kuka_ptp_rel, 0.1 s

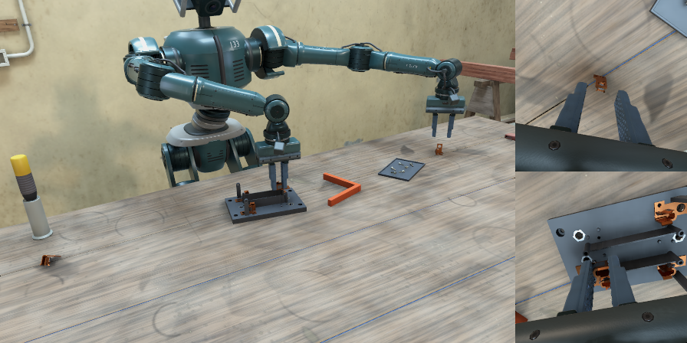R joints 93 7 -109 76 -83 73 79, 488 11 64, 0 -1 -100, -19 -98 1, 18. L joints 71 67 -71 45 -97 86 -69, 458 638 79, 1 0 -100, -73 -68 -1, 34. Torso joints 333. Base. Camera 1364 -434 529, -84 37 -40, 43 90 -6

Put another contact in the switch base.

R: PTP_REL {A1 -0.69, A2 -0.26, A3 -0.39, A4 -0.36, A5 -0.45, A6 -0.61, A7 0.05}
R: GRIP(8.3)
L: PTP_REL {A1 -0.02, A2 0.04, A3 0.01, A4 0.05, A5 0.02, A6 -0.01, A7 0.01}
